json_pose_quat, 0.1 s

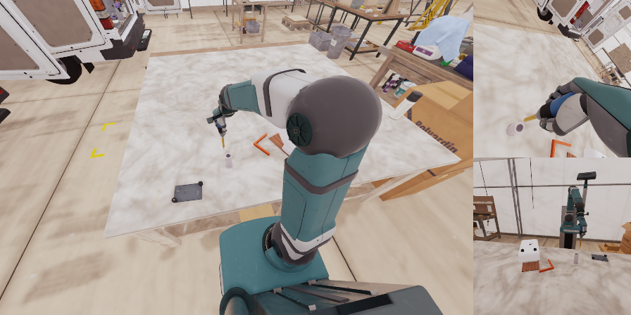R 547 136 300, -7 -6 -100, 95 30 -8, 28, tips 15 26 124, 24 70 125, 6 69 125. Base. Camera 13 161 801, 59 -10 -80, -17 -99 0
{"arm": {"position": [0.547, 0.136, 0.300], "rotation": [0.009, -0.591, -0.805, 0.044], "gripper": 0.028, "thumb": [0.015, 0.026, 0.124], "index": [0.024, 0.070, 0.125], "middle": [0.006, 0.069, 0.125]}, "base": [0.000, 0.000, 0.000]}

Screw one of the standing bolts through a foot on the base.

{"arm": {"position": [0.572, 0.099, 0.326], "rotation": [0.012, -0.622, -0.781, 0.044], "gripper": 0.013, "thumb": [0.017, 0.054, 0.114], "index": [0.022, 0.057, 0.122], "middle": [0.006, 0.055, 0.120]}}
